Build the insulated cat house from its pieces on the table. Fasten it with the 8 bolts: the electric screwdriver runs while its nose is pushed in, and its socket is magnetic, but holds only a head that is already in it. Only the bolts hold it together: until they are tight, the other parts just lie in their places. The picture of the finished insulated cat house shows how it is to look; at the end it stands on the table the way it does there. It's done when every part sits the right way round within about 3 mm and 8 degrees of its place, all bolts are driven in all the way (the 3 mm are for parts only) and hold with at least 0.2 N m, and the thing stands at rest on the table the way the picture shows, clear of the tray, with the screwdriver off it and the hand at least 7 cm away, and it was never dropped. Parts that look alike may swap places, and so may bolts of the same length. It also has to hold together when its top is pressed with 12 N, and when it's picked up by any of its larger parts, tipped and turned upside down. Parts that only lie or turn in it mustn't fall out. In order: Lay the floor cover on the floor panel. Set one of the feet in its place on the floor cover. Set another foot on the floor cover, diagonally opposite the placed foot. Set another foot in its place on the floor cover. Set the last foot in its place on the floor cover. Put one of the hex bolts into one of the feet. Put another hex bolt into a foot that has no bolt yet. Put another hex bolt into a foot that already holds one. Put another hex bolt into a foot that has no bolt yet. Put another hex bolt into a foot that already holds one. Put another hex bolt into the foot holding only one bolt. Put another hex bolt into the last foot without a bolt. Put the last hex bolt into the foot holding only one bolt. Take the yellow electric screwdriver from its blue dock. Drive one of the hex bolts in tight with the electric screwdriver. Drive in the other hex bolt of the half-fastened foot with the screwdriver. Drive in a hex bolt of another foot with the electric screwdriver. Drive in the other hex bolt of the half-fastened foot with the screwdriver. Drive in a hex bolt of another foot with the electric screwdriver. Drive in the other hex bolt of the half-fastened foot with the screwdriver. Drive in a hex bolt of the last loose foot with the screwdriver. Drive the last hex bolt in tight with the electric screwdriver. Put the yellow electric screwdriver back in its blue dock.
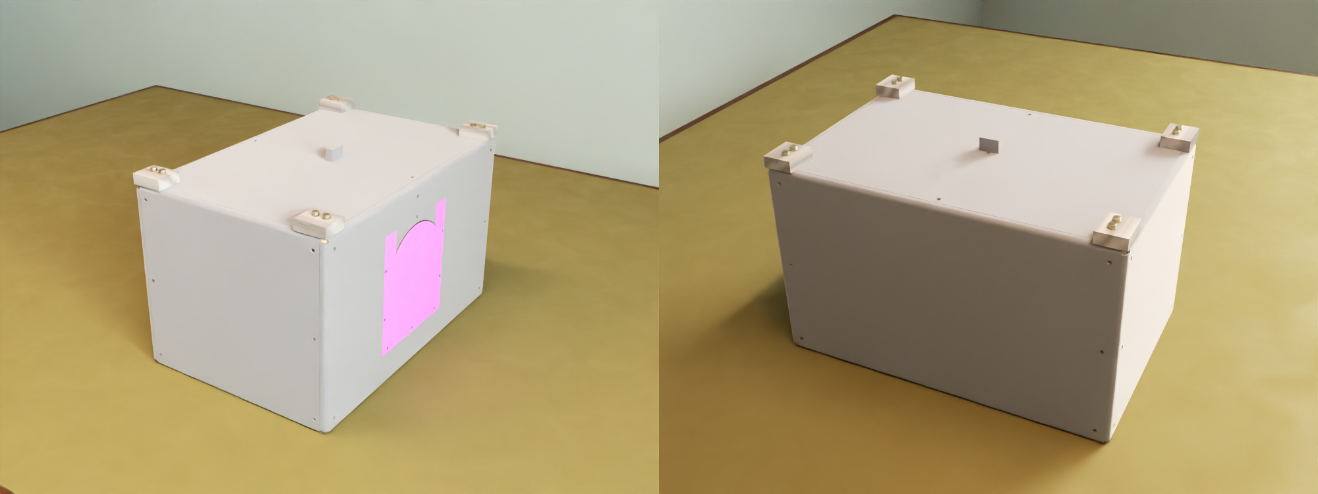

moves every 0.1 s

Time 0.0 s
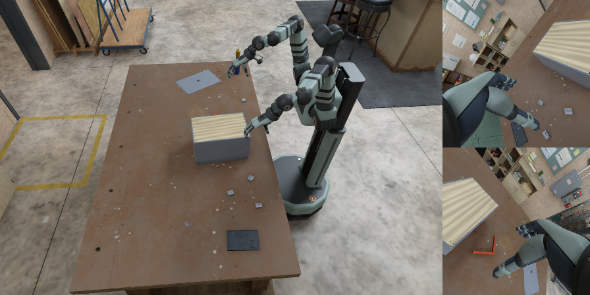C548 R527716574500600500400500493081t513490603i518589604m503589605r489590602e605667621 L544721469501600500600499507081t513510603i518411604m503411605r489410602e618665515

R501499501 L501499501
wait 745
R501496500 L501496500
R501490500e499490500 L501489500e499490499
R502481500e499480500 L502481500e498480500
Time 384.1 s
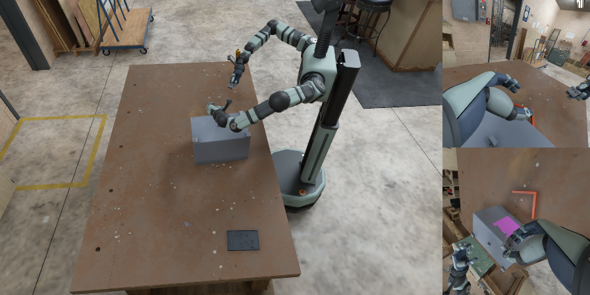C548 R519745595476494403476597500022t512521605i520555605m505555605r492536549e587699686 L499741536532545583594498465046t513491605i520432605m505432605r491466555e568687481

R499495519515490506500 L494502455496493502500
R498495520515490506500 L495501464496494501500
R497495520514490505500 L496499476497496501500
R497496520514491505500 L498499486498497501500
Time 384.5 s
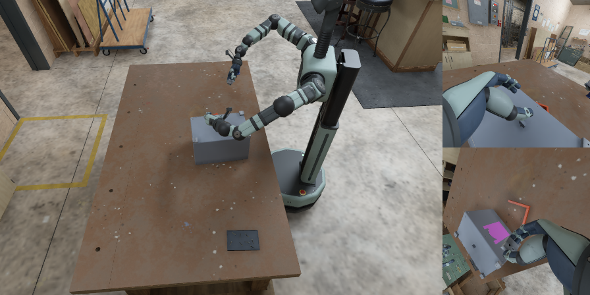C548 R518744603491513401467593516022t512521605i520555605m505555605r492536549e588690684 L496742520524550583596498473046t513491605i520432605m505432605r491466555e571690477

R496497518513492505500t501508499 L499499495
R497497515511494504500 L501498500
R499498511507496503500
R499498507504497502500
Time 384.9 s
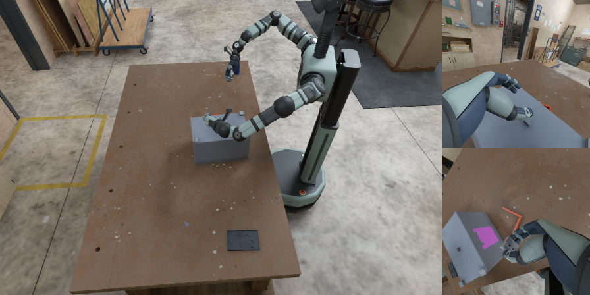C548 R517744609498528404460588526022t512521605i520555605m505555605r492536549e588684681 L495742518523550583597498475046t513491605i520432605m505432605r491466555e572690476

hold
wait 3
R502499501
hold
B500500501
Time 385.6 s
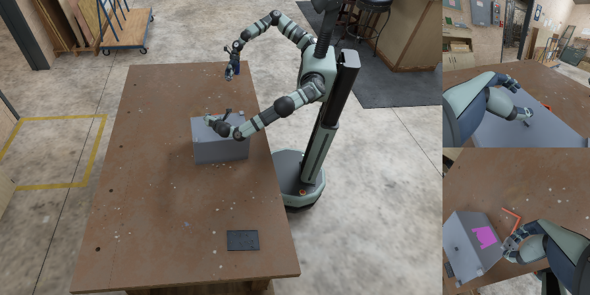C548 R516744610500529404459587527022t513521605i520555605m505555605r492536549e588683680 L495742518523550583597498475046t513491605i520432605m505432605r491466555e572690477

B500502508
B500505522
B500508537
B500511550
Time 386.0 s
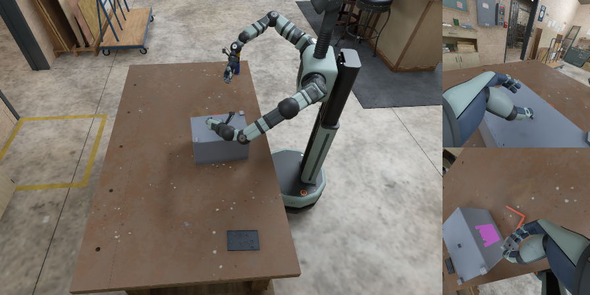C548 R515744601505529404458587524022t513521605i520555605m505555605r492536549e582683675 L499741509518551584598498480046t513491605i520432605m505432605r491466555e577690471

B500514561
B500516569
B500516573
Rt502508498 B500516576
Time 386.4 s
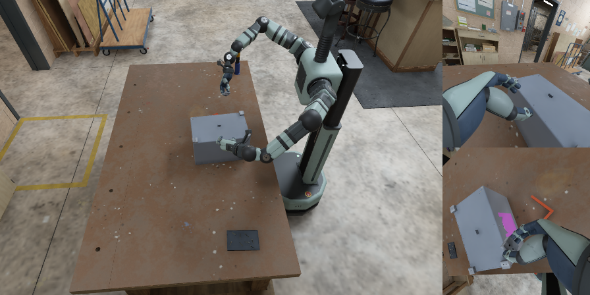C548 R512744568523529407454587516022t513521605i520555605m505555605r492536549e564683655 L514742475501550586600498499046t513491605i520432605m505432605r491466555e598690453

L502498502 B499516576
Rt501508498 B499516571
B500514564
B500512553
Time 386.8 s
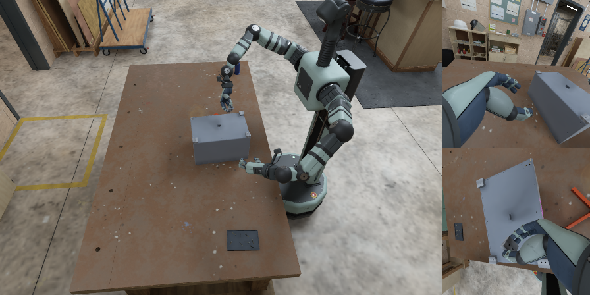C548 R516744534542530414451587506022t513521605i520555605m505555605r492536549e549683629 L538742443483550585598498520046t513491605i520432605m505432605r491466555e625690439

B500509541
B500506527
B500502512
hold
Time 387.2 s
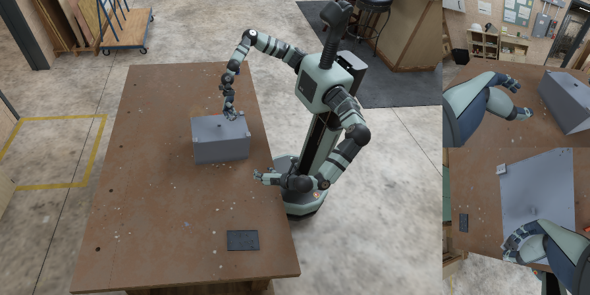C548 R520744520549529418451587502022t513521605i520555605m505555605r492536549e544683618 L549742431476550583596498529046t513491605i520432605m505432605r491466555e636689435

hold
hold
hold
hold
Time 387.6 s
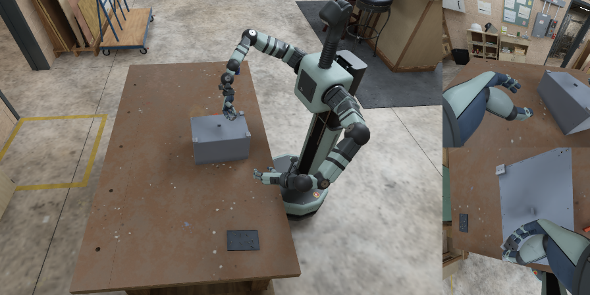C548 R520744521549529418451587502022t513521605i520555605m505555605r492536549e544683618 L549741432476551583596498528046t513491605i520432605m505432605r491466555e636690435

hold
hold
hold
hold
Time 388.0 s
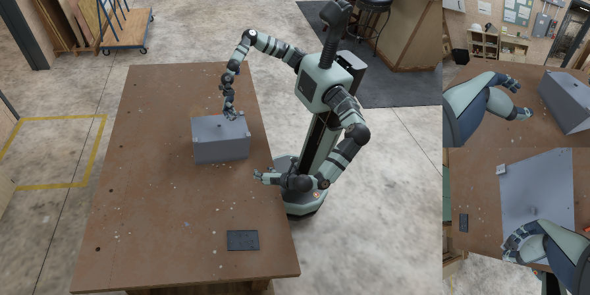C548 R520744521549529418451587502022t513521605i520555605m505555605r492536549e544683618 L549741432476550583596498528046t513491605i520432605m505432605r491466555e636690435

hold
Rt500508498
hold
R500499502
R498499504501499502500
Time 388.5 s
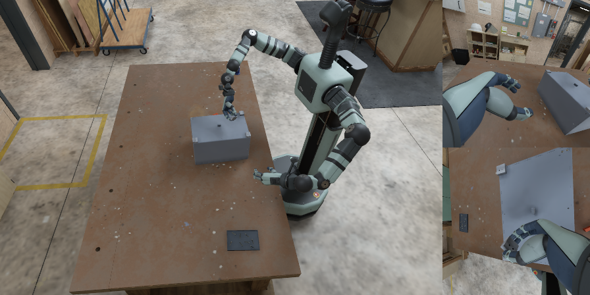C548 R520744521549529418451587502022t513521605i520555605m505555605r492536549e544683618 L549742432476550583596498528046t513491605i520432605m505432605r491466555e636690435

R495499506503497505500
R492498508506495507500
R488498510508494509500
R483498512510492512500
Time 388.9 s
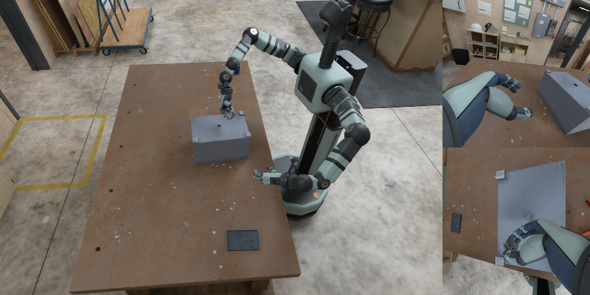C548 R517744523551538423445583504022t513521605i520555605m505555605r492536549e545680615 L549741432476550583596498528046t513491605i520432605m505432605r491466555e636690435

R480497513510491514500
R478496514510491514500
R478497514511491514500
R477498513511491514500
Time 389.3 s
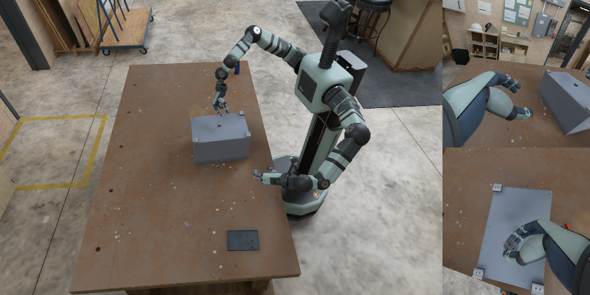C548 R507744529550561438427568508022t513521604i520555605m505555605r492536549e548673608 L549742432476550583596498528046t513491605i520432605m505432605r491466555e636690435

R476499512511491514500
R475501511511491514500
R473501511510491514500
R473502510510491514500
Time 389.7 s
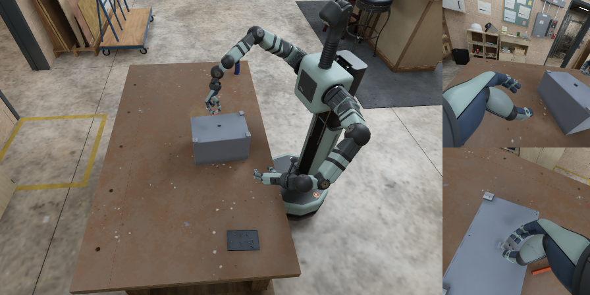C548 R497744534544577454416553507022t513521604i520555605m505555605r492536549e550671599 L549742432476550583596498528046t513491605i520432605m505432605r491466555e636690435

R472503510510491514500
R471503509510492515500
R470504508511492515500
R471506507511492515500
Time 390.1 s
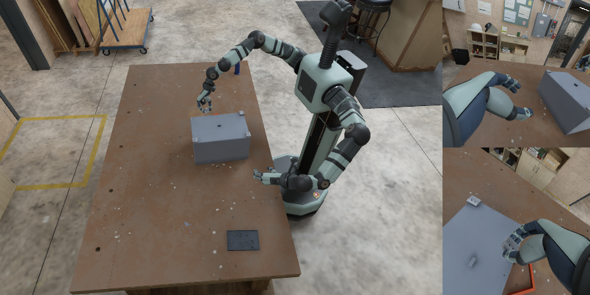C548 R483746538530591473405532502022t513521604i520555605m505555605r492536549e550673590 L549741432476550583596498528046t513491605i520432605m505432605r491466555e636690435

R471508507510492515500
R471510507510492515500
R472511506510492514500
R477510504509493513500
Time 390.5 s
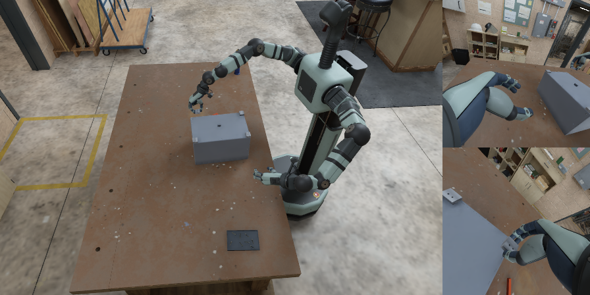C548 R469751541513599491401512493022t513521604i520555605m505555605r492536549e549680582 L549741432476550583596498528046t513491605i520432605m505432605r491466555e636690435

R482508502507495511500
R489506502504496508500
R494505503502498504500
R498502503501499502500
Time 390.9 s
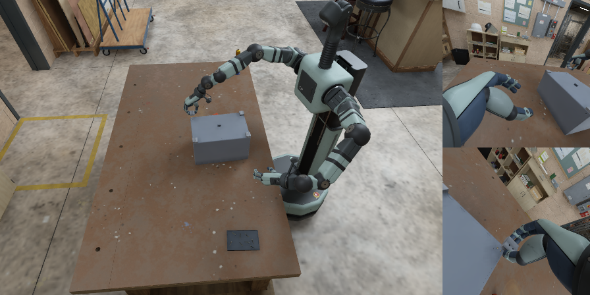C548 R463754542502600498401501488022t513521604i520555605m505555605r492536549e548685579 L549742431476550583596498528046t513491605i520432605m505432605r491466555e636690435

hold
hold
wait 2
Rt501507499
hold
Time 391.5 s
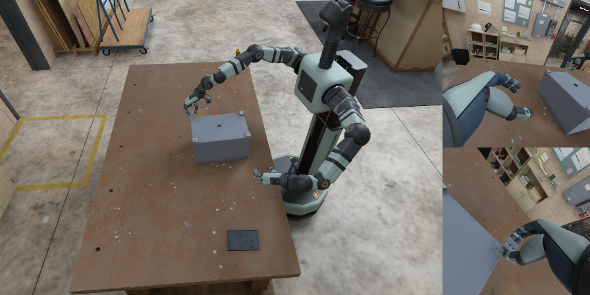C548 R463754542501600499401501487022t513521605i520555605m505555605r492536549e548685579 L549742431476550583596498528046t513491605i520432605m505432605r491466555e636690435

hold
hold
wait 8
Rt500508498
hold
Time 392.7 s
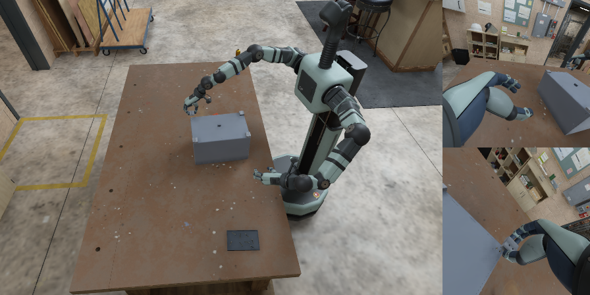C548 R463754542501600499401501487022t513521605i520555605m505555605r492536549e548685579 L549742432476550583596498528046t513491605i520432605m505432605r491466555e636690435

hold
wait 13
Rt501507499
hold
hold
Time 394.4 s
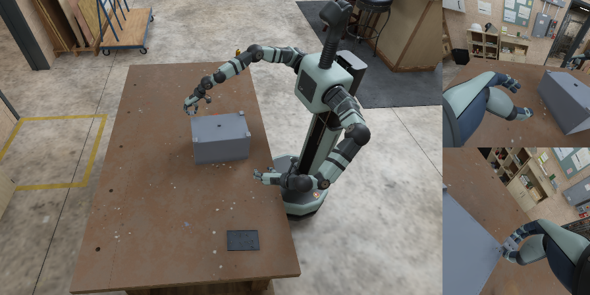C548 R463754542501600499401501487022t513521605i520555605m505555605r492536549e548685579 L549742432476550583596498528046t513491605i520432605m505432605r491466555e636690435

hold
hold
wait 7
R501501501
R501504502
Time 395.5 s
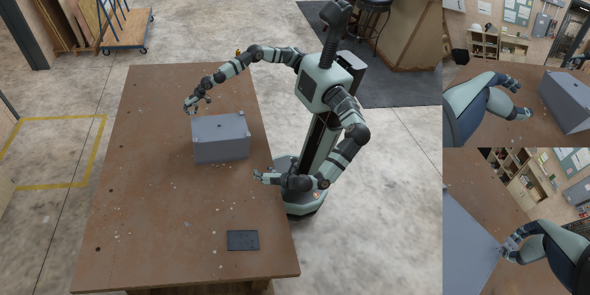C548 R463754541501600499401501487022t513521605i520555605m505555605r492536549e548685579 L549741432476550583596498528046t513491605i520432605m505432605r491466555e636690435

R501508502
R501511502
R501513502
R502512502500499501500
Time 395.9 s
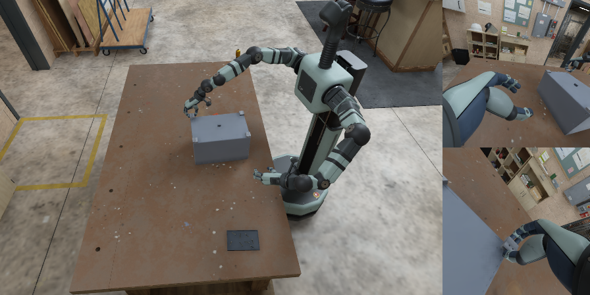C548 R463759542501600499401501487022t513521605i520555605m505555605r492536549e548688579 L549742432476550583596498528046t513491605i520432605m505432605r491466555e636690435

R502510501
R501506501
R501503501
hold
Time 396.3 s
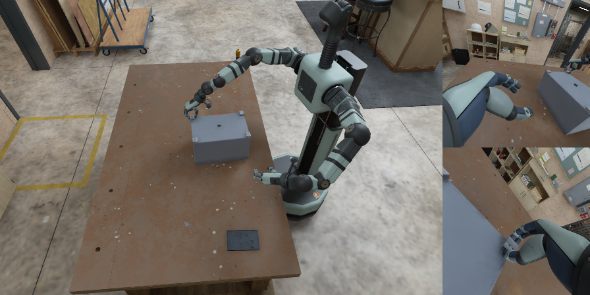C548 R463762541500600499401500486022t513521605i520555605m505555605r492536549e547689579 L549742432476550583596498528046t513491605i520432605m505432605r491466555e636690435

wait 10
R501499501
hold
hold
hold
hold
hold
Rm500497499
hold
Rt501508498
hold
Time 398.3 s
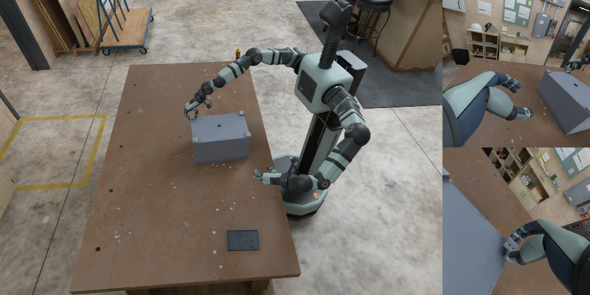C548 R463762541500600499401500486022t513521605i520555605m505555605r492536549e547689578 L549742432476550583596498528046t513491605i520432605m505432605r491466555e636690435

hold
R502500502 L501500502
R502501502 L501501502
R501502501 L501501502
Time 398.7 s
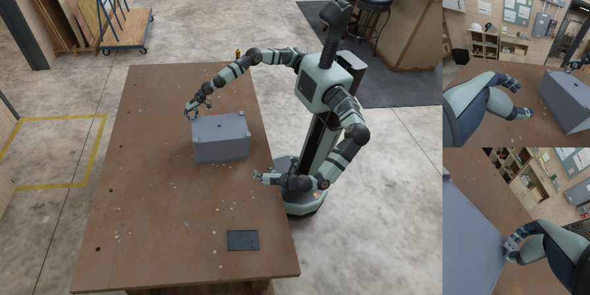C548 R463762541500600499401500486022t513521605i520555605m505555605r492536549e547689578 L549742432476550583596498528046t513491605i520432605m505432605r491466555e636690435

R501501501
hold
hold
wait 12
Rt500505499i499497499m500498499
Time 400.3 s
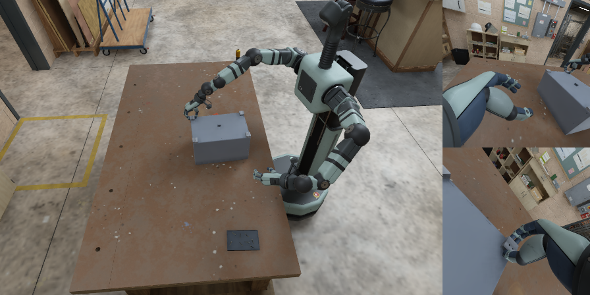C548 R463763541500600499401500486022t513521605i520555605m505555605r492536549e547690578 L549742432476550583596498528046t513491605i520432605m505432605r491466555e636690435

Rt500502500i500499500m500499500
Rt500499500i500501500m500501500
hold
Rt500499500i500501500m500501500
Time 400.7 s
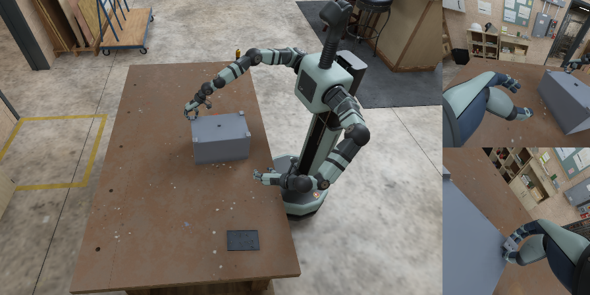C548 R463763541500600499401500486024t513519605i520556605m505556605r492536549e547690578 L549742432476550583596498528046t513491605i520432605m505432605r491466555e636690435

Rt500499500i500501500m500501500
Rt500497500i500504500m500504500
Rt500494500i500508500m500507500r500499502
Rt500495500m500507500r500499504
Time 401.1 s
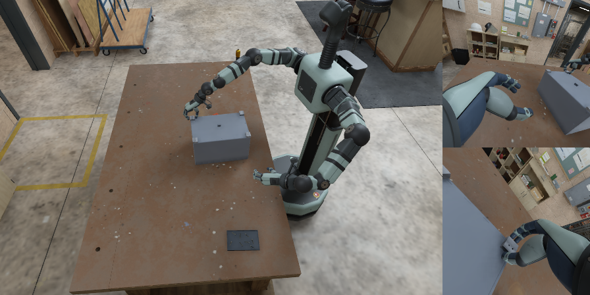C548 R463763541500600499401500486033t513516605i520562605m505561605r492535550e547690578 L549742432476550583596498528046t513491605i520432605m505432605r491466555e636690435

Rr500499505
Rt500499500r500499504
Rr500499503
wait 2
R501499502
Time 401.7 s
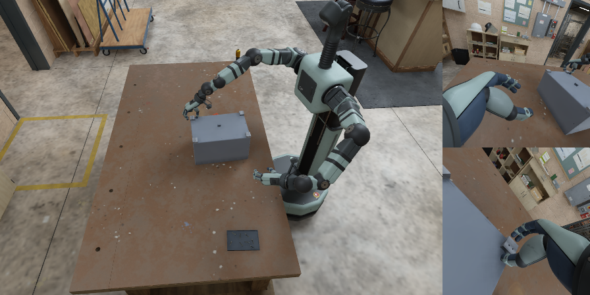C548 R463763541500600499401500486038t513514605i520565605m505565605r492534555e547690578 L549742432476550583596498528046t513491605i520432605m505432605r491466555e636690435

R501496502
R502493502
R502488502
R503483501
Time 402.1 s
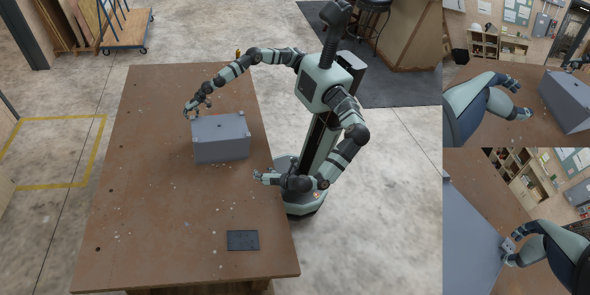C548 R463760541500600499401500486038t513514605i520565605m505565605r492534555e547688579 L549742432476550583596498528046t513491605i520432605m505432605r491466555e636690435

R502479501
R501477502
R500481502
R501488502
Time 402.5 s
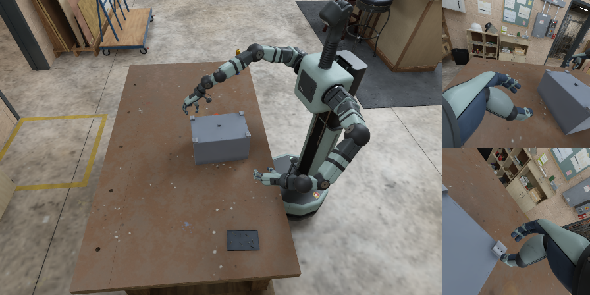C548 R463753541500600499401500486038t513514605i520565605m505565605r492534555e549684579 L549742432476550583596498528046t513491605i520432605m505432605r491466555e636690435

R501494502
hold
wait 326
Ri500501500
Rt500495500i499507501m499492496
